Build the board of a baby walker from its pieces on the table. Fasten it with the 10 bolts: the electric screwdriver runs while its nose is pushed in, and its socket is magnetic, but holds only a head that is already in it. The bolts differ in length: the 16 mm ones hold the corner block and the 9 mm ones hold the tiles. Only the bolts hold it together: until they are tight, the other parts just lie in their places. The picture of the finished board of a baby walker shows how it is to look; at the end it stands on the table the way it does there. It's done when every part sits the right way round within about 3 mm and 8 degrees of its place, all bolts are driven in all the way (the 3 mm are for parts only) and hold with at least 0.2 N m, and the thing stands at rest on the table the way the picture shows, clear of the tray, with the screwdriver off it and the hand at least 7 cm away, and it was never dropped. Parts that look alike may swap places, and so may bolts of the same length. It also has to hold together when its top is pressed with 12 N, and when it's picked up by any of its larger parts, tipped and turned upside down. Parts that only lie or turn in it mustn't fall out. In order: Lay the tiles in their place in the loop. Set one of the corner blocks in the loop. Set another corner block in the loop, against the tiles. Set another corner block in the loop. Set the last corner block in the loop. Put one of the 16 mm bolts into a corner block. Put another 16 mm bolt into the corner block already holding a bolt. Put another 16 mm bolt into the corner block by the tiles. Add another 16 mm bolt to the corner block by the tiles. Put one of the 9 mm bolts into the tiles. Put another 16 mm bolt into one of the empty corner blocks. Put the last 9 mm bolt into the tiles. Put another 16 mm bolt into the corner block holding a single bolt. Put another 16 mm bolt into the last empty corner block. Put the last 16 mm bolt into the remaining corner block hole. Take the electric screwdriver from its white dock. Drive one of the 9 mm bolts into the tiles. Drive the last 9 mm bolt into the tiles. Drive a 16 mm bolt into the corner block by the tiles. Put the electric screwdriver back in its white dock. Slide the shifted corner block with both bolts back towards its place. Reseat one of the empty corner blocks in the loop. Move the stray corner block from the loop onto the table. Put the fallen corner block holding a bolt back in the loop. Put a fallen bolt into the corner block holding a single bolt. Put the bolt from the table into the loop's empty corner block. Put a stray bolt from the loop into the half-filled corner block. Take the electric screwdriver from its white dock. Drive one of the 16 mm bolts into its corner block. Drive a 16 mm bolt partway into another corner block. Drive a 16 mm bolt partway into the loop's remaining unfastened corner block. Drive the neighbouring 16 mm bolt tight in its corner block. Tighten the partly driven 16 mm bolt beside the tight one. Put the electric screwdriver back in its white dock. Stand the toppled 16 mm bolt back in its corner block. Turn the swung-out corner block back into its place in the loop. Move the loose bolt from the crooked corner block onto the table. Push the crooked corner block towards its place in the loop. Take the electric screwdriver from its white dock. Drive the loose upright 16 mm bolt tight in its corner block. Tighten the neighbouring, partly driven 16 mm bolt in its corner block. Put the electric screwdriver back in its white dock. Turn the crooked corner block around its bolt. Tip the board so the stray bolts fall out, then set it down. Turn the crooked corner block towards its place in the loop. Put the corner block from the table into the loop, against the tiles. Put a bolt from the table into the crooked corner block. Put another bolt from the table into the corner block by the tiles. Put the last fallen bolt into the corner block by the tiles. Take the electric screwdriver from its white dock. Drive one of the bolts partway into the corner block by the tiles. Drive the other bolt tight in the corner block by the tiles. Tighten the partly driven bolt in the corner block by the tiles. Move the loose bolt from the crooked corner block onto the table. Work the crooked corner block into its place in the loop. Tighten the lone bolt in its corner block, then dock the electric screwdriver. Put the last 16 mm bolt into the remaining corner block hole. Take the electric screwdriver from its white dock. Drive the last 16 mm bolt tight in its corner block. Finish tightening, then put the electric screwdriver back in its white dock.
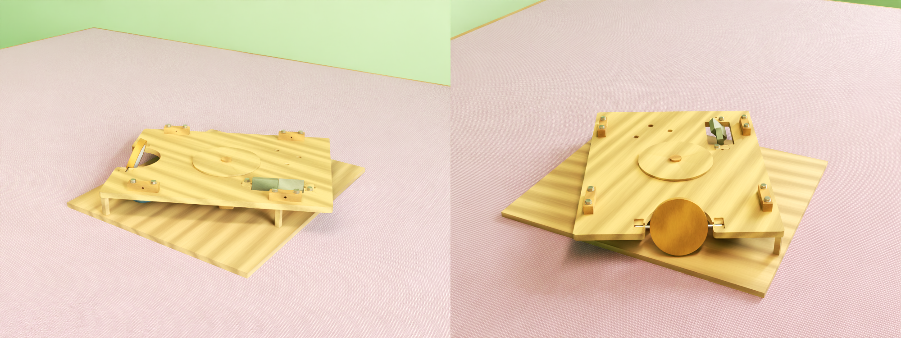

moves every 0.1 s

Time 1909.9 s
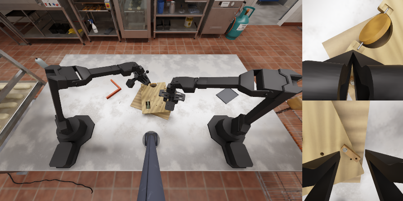C560 R527654327500600504598501479035 L491655372529593523563499422000 E500560

R494479503502491504500 L504494502
R495482503502491504500 L503496501
R495483503502491504500 L502499499500500499500
R495484503502492504500 L500502497
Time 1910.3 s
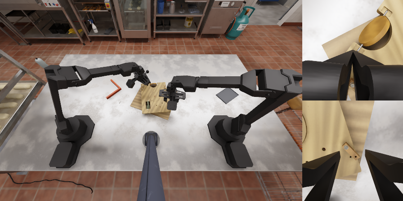C560 R527653327499600504599501490035 L491655372531592524563499422000 E500560

R495485503502492504500 L499506496499500501500
R495485503502492504500 L498509496498501502500
R494485503502492504500 L498510496
R493486504502493504500 L497510496498501502500
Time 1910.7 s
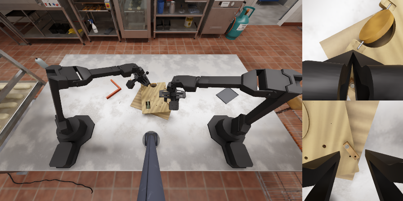C560 R527652327499600504600501499035 L491657371529593522563499422000 E500560

R493486504502493504500
R493486504502492504500
R494486503502492504500 L497511495
R494487503502492504500
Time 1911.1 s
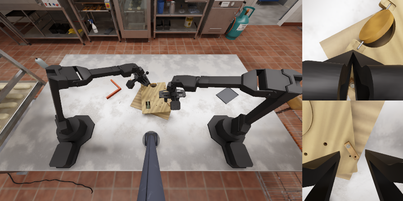C560 R527652327498600505600501509035 L491657371529593522563499422000 E500560

R496489502501493504500
R499491500501493503500
R500491500501493502500
R500491501501493502500
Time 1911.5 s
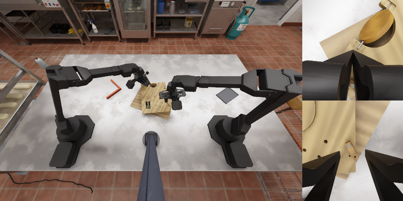C560 R527652327498600504599501517035 L491657371530593522563499422000 E500560

R499491501501492502500
R499491501501492502500
R499491501501493503500
R499491501501493503503
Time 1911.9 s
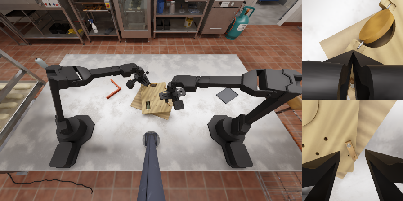C560 R527652327498600504597501526035 L491657371530593522563499422000 E500560

R499490501501493503500
R498490502501493503495
R498489501501493503500
R498490501502493503500
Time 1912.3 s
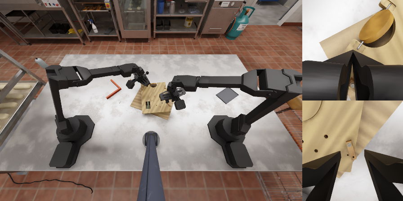C560 R527652327498600504594501534033 L491657371530593522563499422000 E500560

R498490501502493503500
R498490501502492503500
R498490501502492502500
R498489501502492502500
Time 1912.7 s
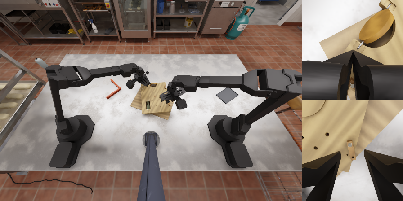C560 R527652327497600504591501542033 L491657371530593522563499422000 E500560

R498489501501493502500
R498489501501492503500
R497489501501492503500
R497489501502493503500
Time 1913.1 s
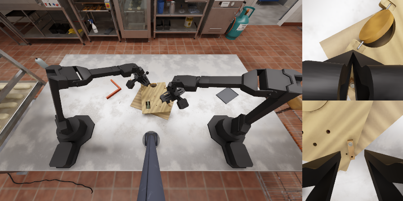C560 R527652327497600503586500550033 L491657371530593522563499422000 E500560

R497489502502494503500
R497489502502493503500
R497489502502493503500
R497489502502493503500
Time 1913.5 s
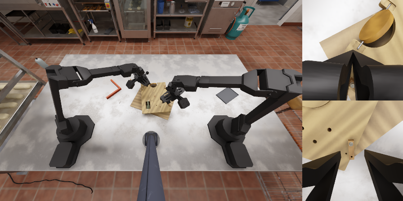C560 R527652327497600503582500557033 L491657371530593522563499422000 E500560

R497489502502493503500
R497489502502493503500
R497489502502493503500
R497489501502493503500
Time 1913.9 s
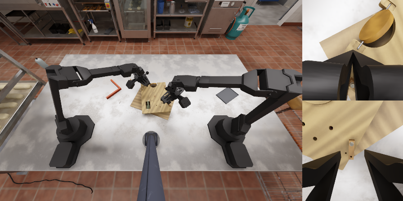C560 R527652327497600503578500563033 L491657371530593522563499422000 E500560

R496489501502493503500
R496489501502493503500
R496490502501493503500
R496490502501493504500 L497511496498500503500
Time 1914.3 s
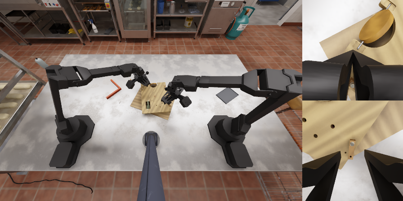C560 R527652327497600503573500569033 L491657371530593522563499422000 E500560

R496490502501493504500
R497490502502493503500
R497490501502494503500
R498490501502494503500
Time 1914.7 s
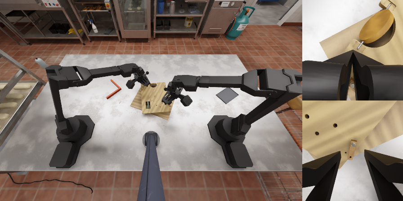C560 R527652327497600503567500574033 L491657371529593522563499422000 E500560

R497490501502493503500
R498490501502493503500
R497490501502493503500
R497490500502493503500
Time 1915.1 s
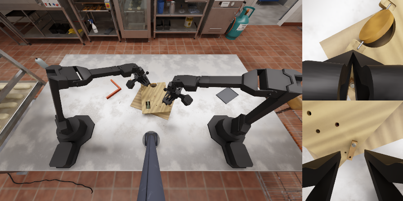C560 R527652327496600503561500579033 L491657371529593522563499422000 E500560

R498490500501493503500
R498490500501493503500
R498490500501493503500
R498490501502493503500
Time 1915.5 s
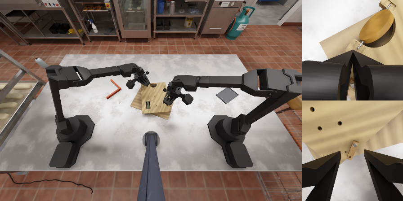C560 R526652327496600503554500584033 L491657371529593522563499422000 E500560

R498490501502494503500
R498490502502494503500
R498490501502493503500
R498490501502493503500
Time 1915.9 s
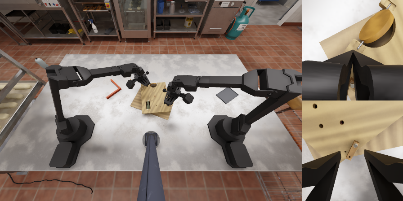C560 R526652327496600503548499588033 L491657371529593522563499422000 E500560

R498490501502493503500
R498490501501493503500
R498489501501493503500
R498489501501494503500
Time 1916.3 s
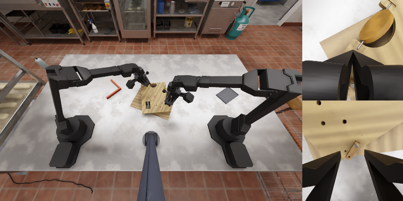C560 R526652327495600503540499592033 L491657371529593522563499422000 E500560

R498489502502494503500
R498489502502494503500
R498490502502493503500
R498491502502493503500
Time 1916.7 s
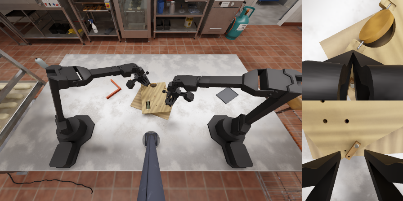C560 R526652327495600503534499594033 L491657371529593522563499422000 E500560

R498497502501494502500
R499504501500495501500
R500505501500497500500
hold
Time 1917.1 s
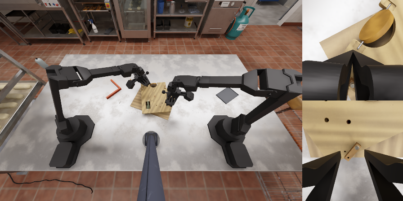C560 R526653327495600503527499596033 L491657371529593522563499422000 E500560

R500502501
hold
hold
hold
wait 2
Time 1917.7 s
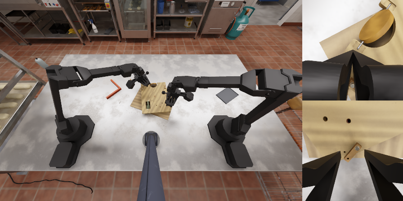C560 R526654327496600503527499596033 L491657371529593522563499422000 E500560

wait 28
R499498501
R499501501
R499504500501500500500
R499507500
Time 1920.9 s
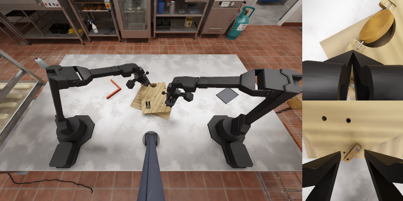C560 R526655327496600503527498596033 L491657371529593522563499422000 E500560

R499508499
R499507499
R499505499
hold
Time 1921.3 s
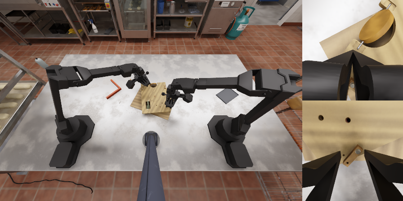C560 R526658327496600503527498596033 L491657371529593522563499422000 E500560

hold
hold
R499499500501500501466
hold
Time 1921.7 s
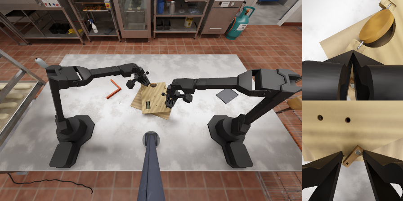C560 R526658327496600503527498596024 L491657371529593522563499422000 E500560

hold
hold
hold
L497511496498500502500
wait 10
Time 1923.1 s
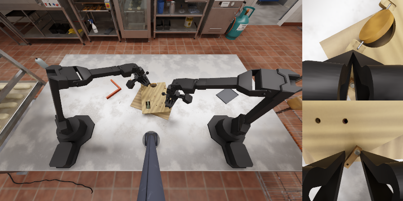C560 R526658327496600503533498594020 L491657371529593522563499422000 E500560

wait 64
R499498499500491500500
R499499499500488500500
R499498499501486500500
R500498499501483500500
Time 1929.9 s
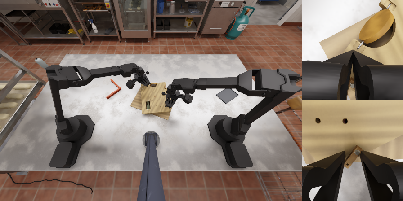C560 R526658327495600503533499594020 L491657371529593522563499422000 E500560

R500498499501481499500
R500498499501480500500
R500498499501480499500
hold
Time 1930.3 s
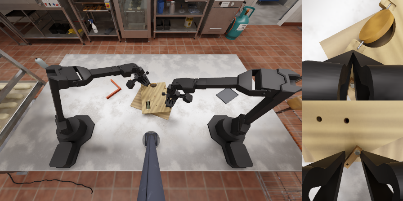C560 R526658327495600502528499596021 L491657371529593522563499422000 E500560

hold
hold
hold
hold
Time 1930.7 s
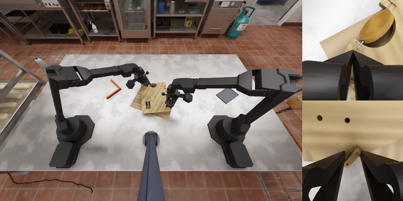C560 R526658327495600502527499596021 L491657371529593522563499422000 E500560

hold
hold
hold
hold
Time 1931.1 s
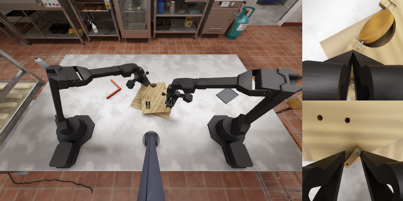C560 R527658327495600502527499596021 L491657371529593522563499422000 E500560

hold
hold
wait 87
R499498498501485500500
R499498498501482500500
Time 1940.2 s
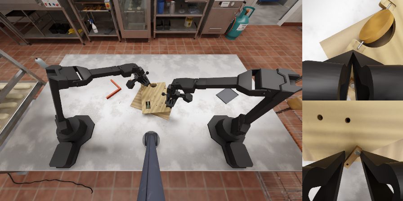C560 R527658327496600502526499597021 L491657371529593522563499422000 E500560

R500498498501479500500
R500498498502476500500
R500498498502474500500
R500498499502473500500
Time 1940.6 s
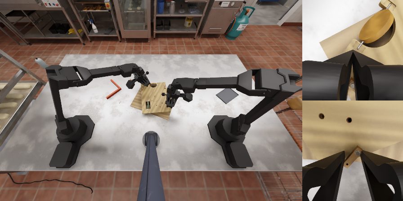C560 R527658327495600502521499598022 L491657371529593522563499422000 E500560

R501498499502472500500
R501498499502472500500
R501498500502473500500
hold
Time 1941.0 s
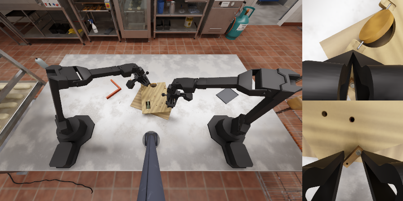C560 R527658327495600501516500599024 L491657371529593522563499422000 E500560

hold
hold
hold
hold
